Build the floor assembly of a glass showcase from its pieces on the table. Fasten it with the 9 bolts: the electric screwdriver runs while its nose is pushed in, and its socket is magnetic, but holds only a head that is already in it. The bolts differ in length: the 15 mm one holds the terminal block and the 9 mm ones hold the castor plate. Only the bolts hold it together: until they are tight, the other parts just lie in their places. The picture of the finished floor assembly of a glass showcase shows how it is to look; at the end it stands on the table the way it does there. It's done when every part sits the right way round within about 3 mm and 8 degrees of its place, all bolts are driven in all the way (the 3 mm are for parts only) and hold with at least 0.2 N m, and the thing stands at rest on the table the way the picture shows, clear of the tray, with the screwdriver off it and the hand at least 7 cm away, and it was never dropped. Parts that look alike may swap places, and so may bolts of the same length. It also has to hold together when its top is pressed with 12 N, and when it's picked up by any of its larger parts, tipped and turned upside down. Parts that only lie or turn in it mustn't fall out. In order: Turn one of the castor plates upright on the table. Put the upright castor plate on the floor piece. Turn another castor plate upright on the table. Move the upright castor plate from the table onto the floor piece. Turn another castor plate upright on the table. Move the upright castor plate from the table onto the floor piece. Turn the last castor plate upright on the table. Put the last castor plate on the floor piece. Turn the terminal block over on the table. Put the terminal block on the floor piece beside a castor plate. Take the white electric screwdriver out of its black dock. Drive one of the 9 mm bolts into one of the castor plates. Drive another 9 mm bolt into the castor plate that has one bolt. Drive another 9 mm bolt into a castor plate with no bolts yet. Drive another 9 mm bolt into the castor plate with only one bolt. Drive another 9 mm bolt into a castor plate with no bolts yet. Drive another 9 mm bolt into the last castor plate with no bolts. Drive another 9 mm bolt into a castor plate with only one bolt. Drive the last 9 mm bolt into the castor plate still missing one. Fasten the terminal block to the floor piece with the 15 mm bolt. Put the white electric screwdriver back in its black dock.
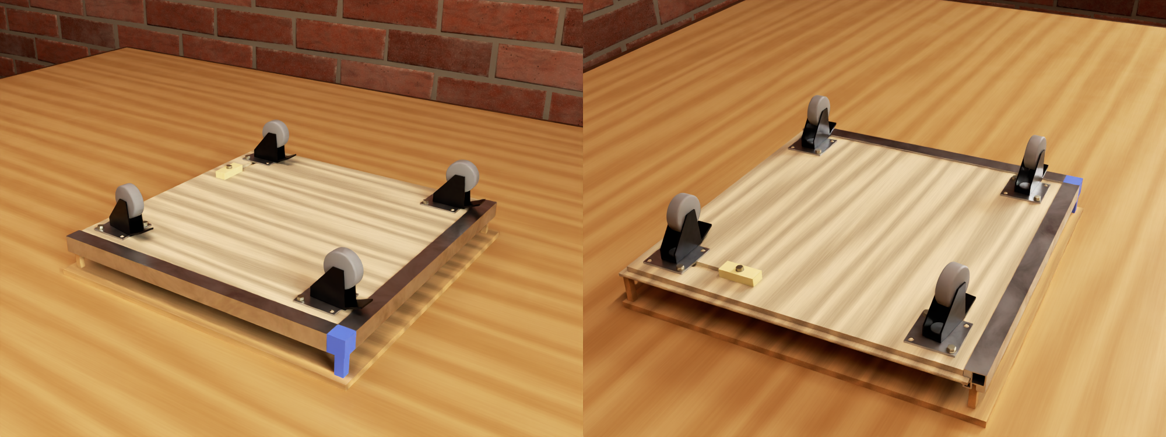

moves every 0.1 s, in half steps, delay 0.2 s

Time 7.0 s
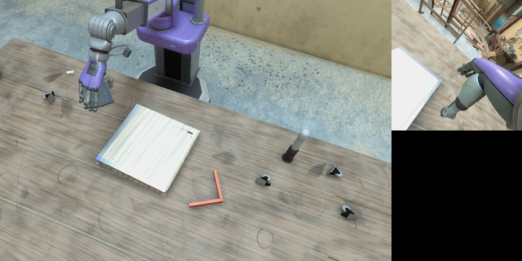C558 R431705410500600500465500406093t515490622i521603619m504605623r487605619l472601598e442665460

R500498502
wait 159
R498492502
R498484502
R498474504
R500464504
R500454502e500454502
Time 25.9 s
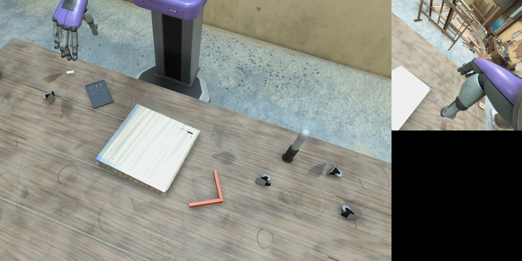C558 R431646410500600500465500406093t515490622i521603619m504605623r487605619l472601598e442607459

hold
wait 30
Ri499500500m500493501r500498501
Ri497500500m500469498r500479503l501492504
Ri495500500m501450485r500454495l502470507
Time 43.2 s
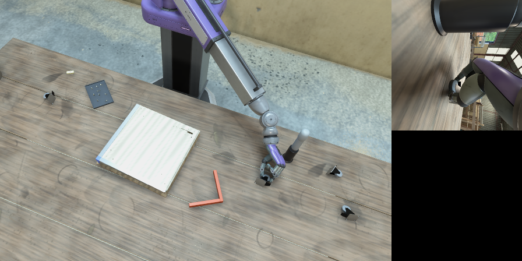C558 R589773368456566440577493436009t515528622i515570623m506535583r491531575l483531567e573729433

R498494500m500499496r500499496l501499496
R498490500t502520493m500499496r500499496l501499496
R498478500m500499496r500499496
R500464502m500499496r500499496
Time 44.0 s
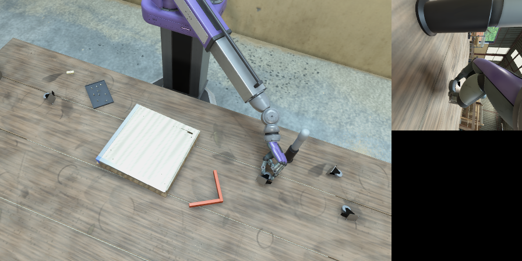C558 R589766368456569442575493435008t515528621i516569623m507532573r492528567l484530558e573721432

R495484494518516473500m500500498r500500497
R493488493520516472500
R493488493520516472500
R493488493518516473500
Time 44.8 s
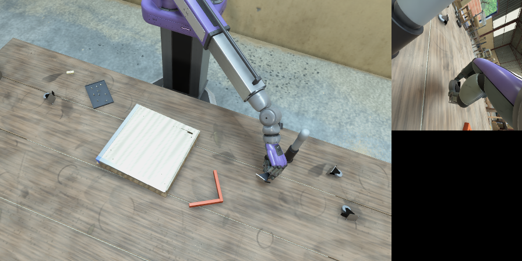C558 R587761366478593472554488417008t515528621i516569623m507532570r492529565l483531557e566709422

R490494495520514472500
R492494495520514472500
R491494493520512472500
R491494493520512472500
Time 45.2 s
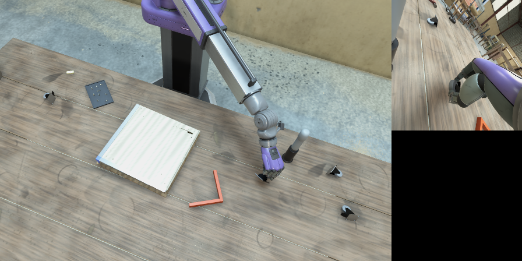C558 R587760366496599488543491410008t515528621i516569623m507532570r492529565l483531557e560706416

R490496495520512472500
R492496497521512470500
R492498495519512469500t503520493
R492498495519512469500
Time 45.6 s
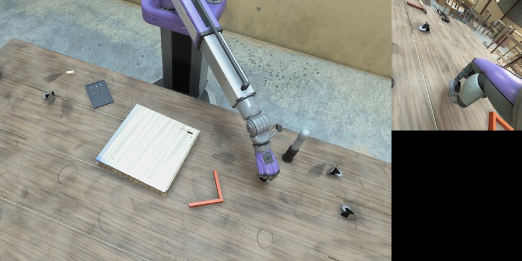C558 R586760365517599503533498406008t515528621i516569623m507532570r492529565l483531557e553706410

R492500497520512472500
R490500497521512470500t502520493
R490502497519510469500
R490502497517510469500
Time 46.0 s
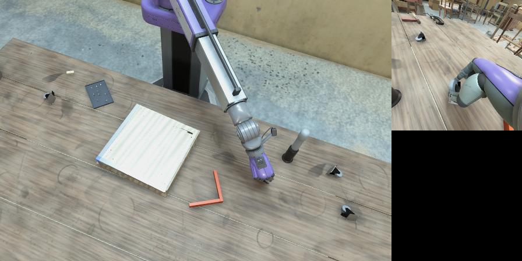C558 R586760365539591515524506403008t516528622i516569623m507532570r492529565l483531557e545708406

R492504497519510469500
R490504497519512469500
R490504497517512469500
R492506497517510469500
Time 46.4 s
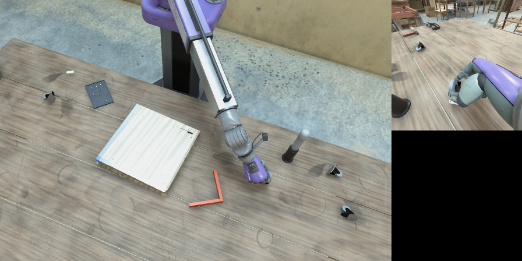C558 R585760364560577523519514403008t516528622i516569623m507532570r492529565l483531557e537714402

R494512498516508471500
R496514498512508475500
R496518500508506481500
R496522502505504490500
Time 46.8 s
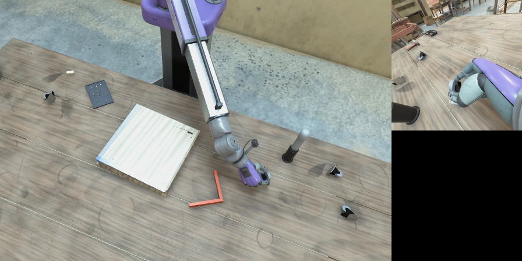C558 R584762363576559526516522404008t516528622i516569623m507532570r492529565l483531557e531722400

R498520502
R498516502
R498508502
R498502502
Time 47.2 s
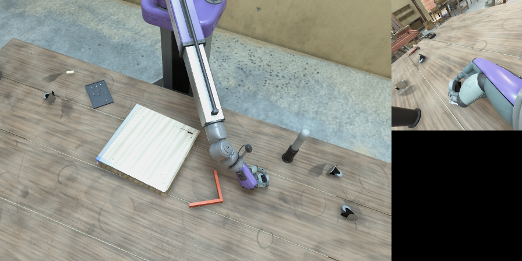C558 R584767363581553526515524404008t516528622i516569623m507532570r492529565l483531557e530728400

R500498502
hold
hold
hold
hold
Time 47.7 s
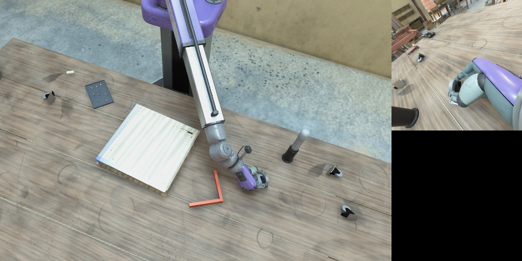C558 R584768363581553526515524404008t516528622i516569623m507532570r492529565l483531557e530728400

Rt501514496i501485497
Rt500504499i500496499r500500499l500500501
Rt500499500i500501500r500499500l501500500
Rr499500500l501500500
Rt500499500r500500499l501500500
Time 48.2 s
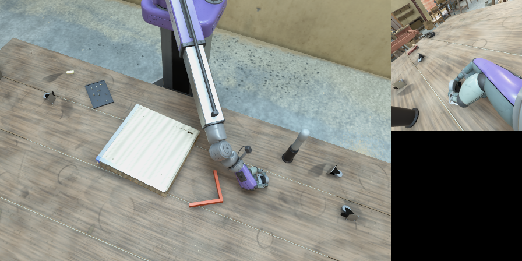C558 R584768363581553526515524404010t515527622i515571623m507532570r492529565l483531557e530728400

Ri501500500r500501500l499500500
Rt500497500i500503500l499500500
Rt500491500i500508500m500500503r500500503l499501504
Rm500502511r500500503l500500505
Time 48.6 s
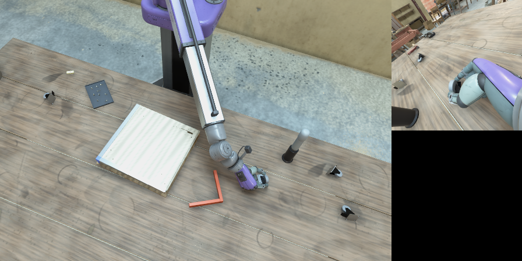C558 R584768363581553526515524404012t515525622i516572623m507532570r492529565l483531556e530728400

Ri500503500m500502508r500499506l500500507
Rt500498500m500503509r499502509l500501509
Rm500502507l500501508
hold
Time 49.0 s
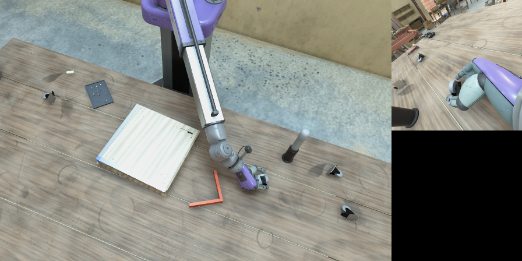C558 R584768363581553526515524404024t515517622i515578623m507534580r492529572l482531564e530728400

Rm500501503r500501502l500501504
Rm499501502l500501502
Rr500500501
Rl500500501
hold
R498496502m500500501
R494492501
R486482499
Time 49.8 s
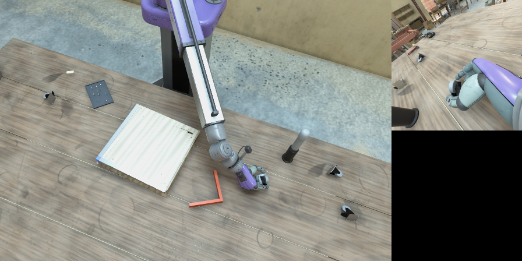C558 R584768363581553526515524404025t515517622i516578623m506536586r491531579l482532570e530728400

R478470498
R466462497
R454462496
R450466498
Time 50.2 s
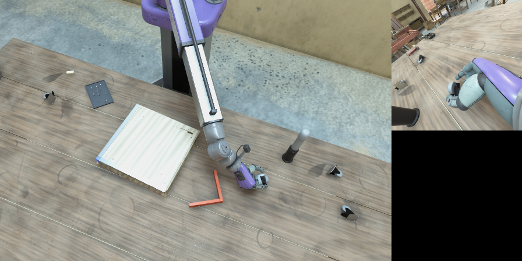C558 R581763362581554526515524404025t515517622i516578623m506536587r491531579l482532570e526724400

R456476500
R468486501
R484494503
hold
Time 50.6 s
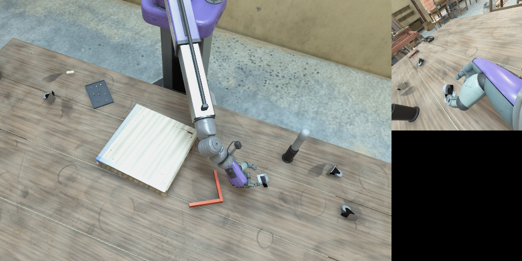C558 R571758362581553525514524404025t515517622i516578623m506536587r491531579l482532570e518719400

hold
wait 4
Rt500497501i500505500m500503504
Rt500488502i503513499m499516522
Rt500480501i506520497m499536533
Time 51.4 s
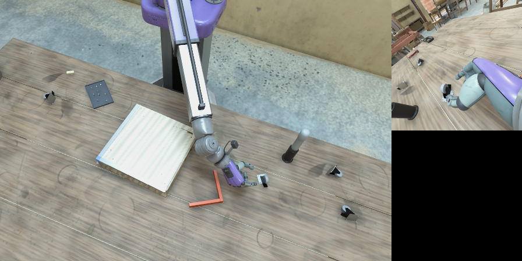C558 R570757362581553526515524404027t515516622i516579623m506537588r491531579l482532570e518719400

Rt500479499i505520496m499553529
Rt500484498i505513497m501551514
Rm502534503
Rm501517499
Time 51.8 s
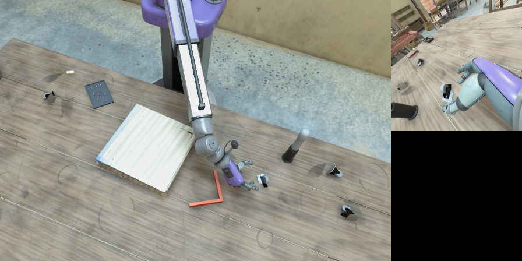C558 R570757362581553526515524404087t515493622i522602620m505589623r491531579l482532570e518719400

Rt500499500
Rm500502500
R500496502498498500500t500503500i500498501m500496500
R502496502494496501500t500507500i500495502m500492500
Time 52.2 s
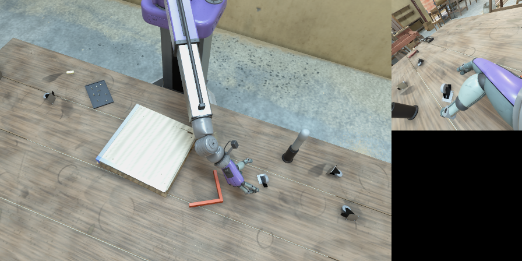C558 R570757362581553526515524404093t515490622i523603619m506605623r491531579l482532570e518719400

R504496502490492505500t500510500i500492502m500490500
R508494503483486511500t500510500i500491502m500490500
R508492501477480514500t500511500i500491502m500489500
R510492503475478516500t500511500i500493502m500489500
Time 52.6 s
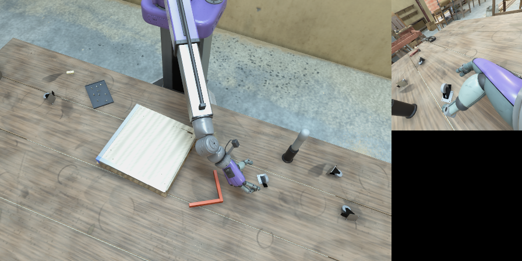C558 R571757362577559526520517404080t515500622i523595621m506595623r491531579l482532570e519718399

R510494503475478516500t500510500i500492501m500489500
R510494505475478516500t500508500i500491500m500489500
R510496505473478514500t500506500i500489500m500495500
R510496505475478514500t500505500i500496500m500495500
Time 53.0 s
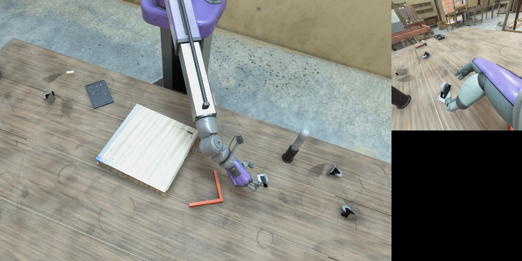C558 R573757362564572525535502406056t515512622i523585623m506581623r491531579l482532570e522715398

R510496503475478516500t500505500i500496500
R510494503475478516500t500499500i500497500m500497500r500500499
R510492505475476514500t501509498i500491499m500492498r500499496l501500498
R510494505475476514500t502521494i499485498m500487496l501499496
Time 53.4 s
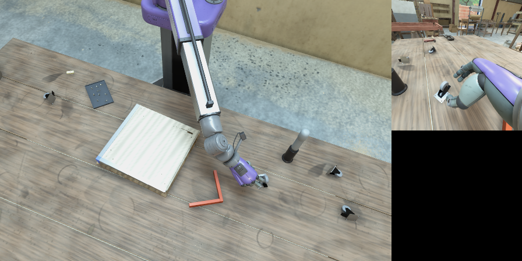C558 R574757362551583520550490414044t515517622i523578623m506576623r491531578l482532570e526713398

R510494505475476514500t502526492i499485498m500487496r500499496l502499496
R510494505475478514500t499493502i501506501m500507502r500501502l500501502
R508496505475478516500l500501502
R509498507475476516500
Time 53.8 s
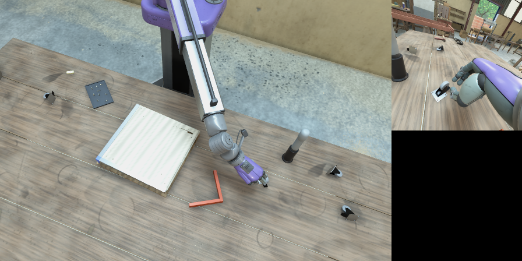C558 R576757363539591511566481427014t517536617i523565622m506565620r492531575l483531567e529711398

R511496507475476514500l500500502
R511496507477476514500t500498500
R510496505477476514500
R508498505477476514500
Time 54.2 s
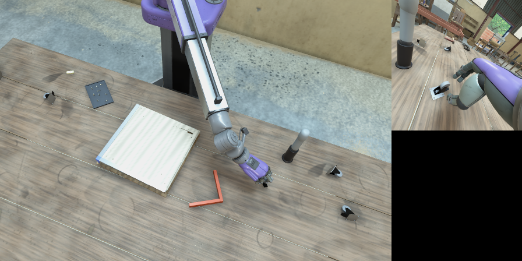C558 R578757363527596500580477444042t515519622i524576623m506576623r491532578l482532570e533709399

R508498505477476514500
R509496507477476514500
R511496507475476514500
R509496507475474514500
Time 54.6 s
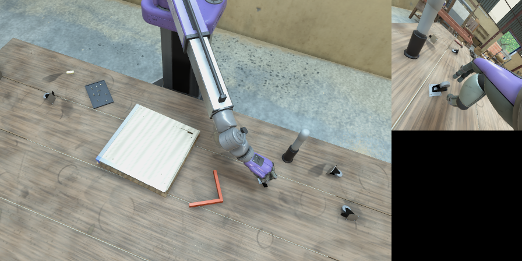C558 R580757363518597487591478464042t515519622i524576623m506576623r491532578l482532570e536708400

R508498505477474514500
R508498505477476516500
R507498507477476516500
R507498507477474514500
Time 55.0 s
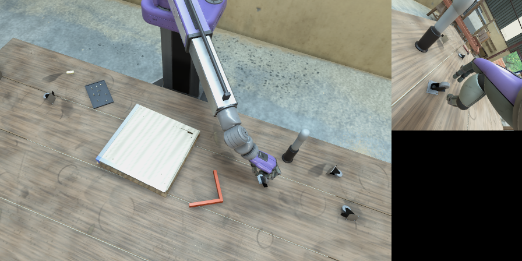C558 R582757364511595471598484485042t515519622i524576623m506576623r491532578l482532570e540707402

R507498507477474514500
R507498507479476514500
R507498507481478512500
R506498504485482509500
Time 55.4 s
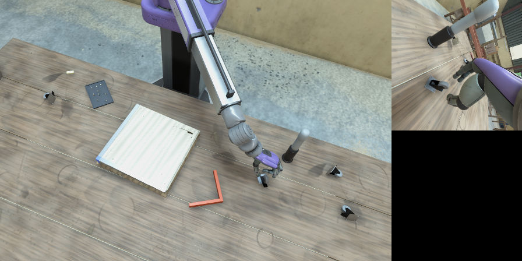C558 R584757364508590457600494506042t515519622i524576623m506576623r491532578l482532570e543706404

R502498502490488505500
R500498502
hold
R500498502500500500500
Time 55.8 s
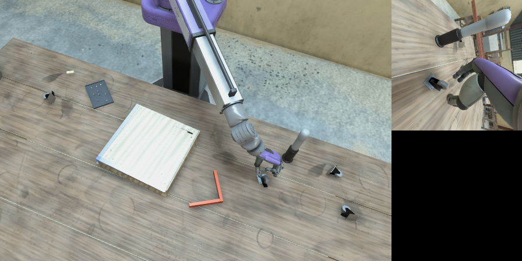C558 R584757364508587451599500516042t515519622i524576623m506576623r491532578l482532570e544706404

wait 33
R498498504
R499506508
R499516514500498500500
R498528518
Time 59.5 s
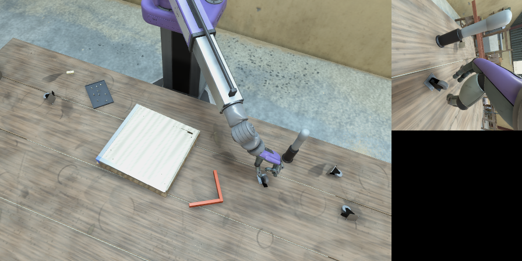C558 R585758365508587451599500516042t515519622i524576623m506576623r491532578l482532570e544706405

R496536518498498500500
R497538508
R500536498500498500500
R501528494
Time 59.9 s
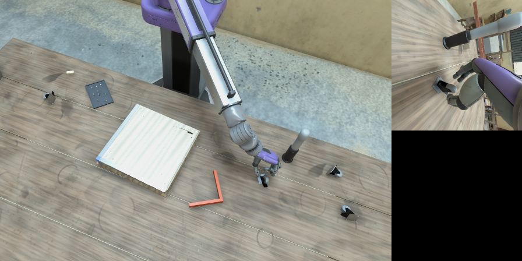C558 R584765368509586450599500517042t515519622i524576623m506576623r491532578l482532570e544713407

R501522494
R500512496
R500506498
R498502500
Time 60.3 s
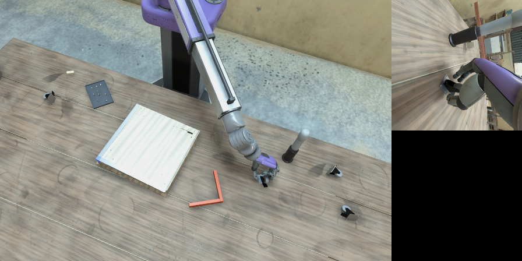C558 R585770366509587451598500518042t515519622i524576623m506576623r491532578l482532570e544718405

R498498500
hold
hold
hold
Rt500503500i500496500m500498500
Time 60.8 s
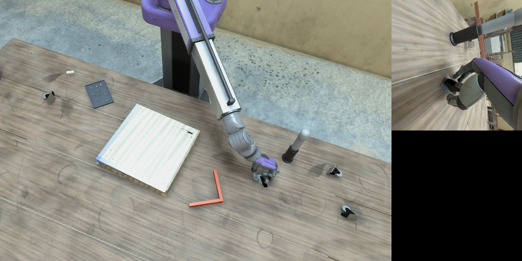C558 R585771366509587451598500518042t515519622i524576623m506576623r491532578l482532570e544718405

Rt500506500i500494500m500495500
Ri500494500
Rt500505500i500493500m500495500
Rt500504500i500494500m500495500
Rt500504500i500493500m500495500
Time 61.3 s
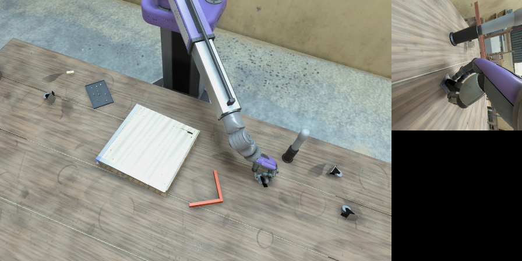C558 R585771366509587451598500518030t515525622i524569623m506570623r491532578l482532570e544718405

Rt500504500i500493499m500495500
Rt500504500i500494499m500495500
Rt500505500i499500500m500495500
Rt500505500m500495500
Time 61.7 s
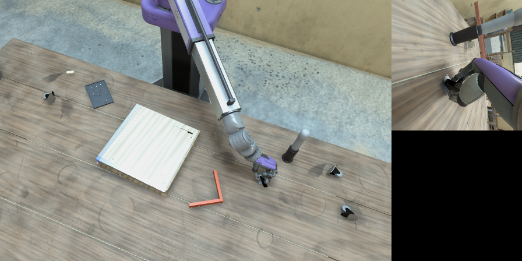C558 R585771366509587451598500518018t515529622i524561623m506564623r491532578l482532570e544718405

Rt500505500i500502500m500495500
Rt500502499i500498500m500499499
Rt500508497i500495499m500496498r500499497l500500499
Rt501515494i499492498m500492496r500499496l501499497
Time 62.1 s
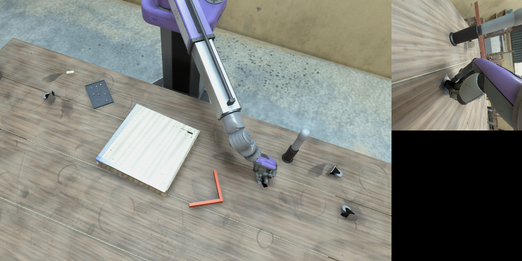C558 R585771366509587451598500518014t515533623i524562623m506561624r491532578l482532570e544718405

Rt501517493i499491498m500490496r500499496l502499496
Rr500499496l502499496
Rr500499496l502500496
Rr500499496l501499496
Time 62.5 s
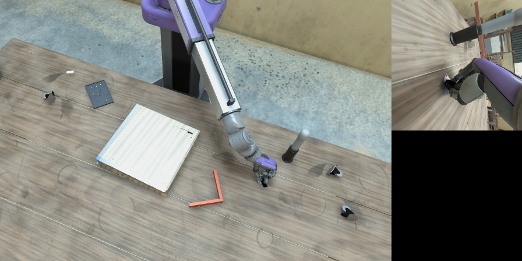C558 R585771366509587451598500518011t516534621i524560622m507560623r492531575l483531566e544718405

Rr500499496l501499496
Rt502517494r500499496l500500497
Rr500499496l500500498
R500496502r500499496l500500498
R498490502r500499496l500500498
R498480502r500500496
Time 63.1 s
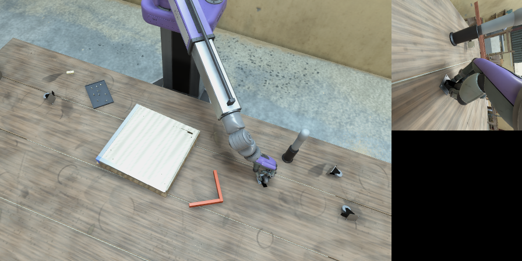C558 R585771366509587451598500518011t516534622i524559622m507560623r492529569l484530559e544718405

R498468500l500501499
R488456499500502500500r500500497
R472448500498504498500r500500497
R450446500498508498500
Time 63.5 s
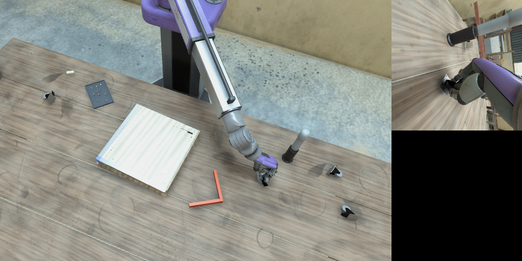C558 R585766366509587451598500518011t516534622i524559622m507560623r492529566l483531557e543713405

R428454498498512500500
R414462499496516500500
R407466502496516500500
R408472500498516500500
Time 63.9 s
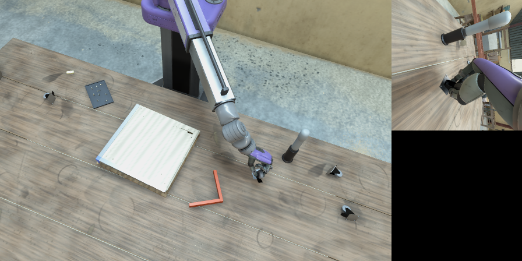C558 R572756365506586449599499511011t516534622i524559622m507560623r492528564l483531556e532705409

R406476496498518500500
R404480494498518500500
R402480492498518500500
R400484494500518502500m499491496
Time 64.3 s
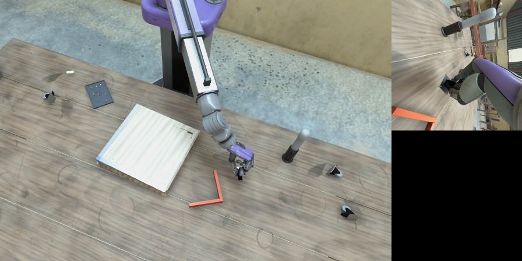C558 R552751364500585447600499498011t516534622i524559622m507560623r492528564l483531556e516701413

R398490497500518502500
R398492497500518500500
R400492498500518500500
R400494496500518502500
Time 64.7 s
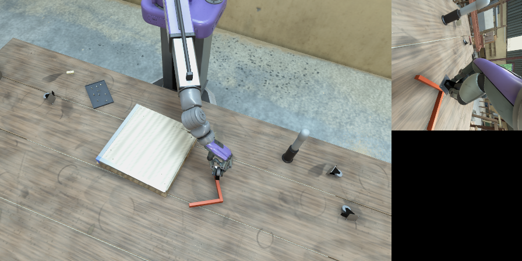C558 R530748363493585447599499485011t516534622i524559622m506560623r492528564l483531556e500699415

R400500494502518502500
R402504494502518500500
R406506494502518500500
R408510494502518500500
